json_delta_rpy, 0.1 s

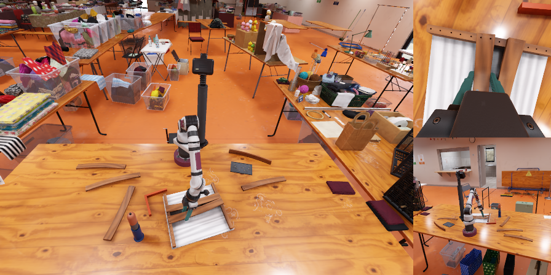R 311 323 31, 24 -12 -96, -43 -91 0, 37. Camera 667 728 979, -61 -50 -62, -66 75 5

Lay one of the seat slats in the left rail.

{"arm": {"grip": 0.34}}
